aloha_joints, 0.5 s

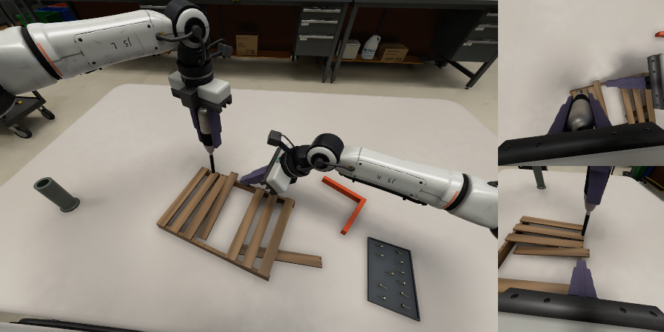R joints 67 29 -85 94 -104 42 -11, 509 59 42, 22 65 -72, 95 -31 1, 0. L joints 98 29 -93 79 -85 91 26, 545 158 160, 4 1 -100, -40 -92 -2, 36. Torso joints 303. Base. Head 6 48. Camera 148 9 510, 67 7 -74, 11 -99 0
[1.708, 0.504, -1.621, 1.382, -1.490, 1.590, 0.462, 0.28, 1.169, 0.501, -1.475, 1.637, -1.808, 0.738, -0.187, 0.00, 0.303, 0.000, 0.000, 0.000, 0.111, 0.838]

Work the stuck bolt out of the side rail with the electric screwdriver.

[1.718, 0.500, -1.619, 1.388, -1.494, 1.601, 0.476, 0.00, 1.157, 0.487, -1.492, 1.613, -1.817, 0.744, -0.188, 0.00, 0.302, 0.000, 0.000, 0.000, 0.112, 0.838]
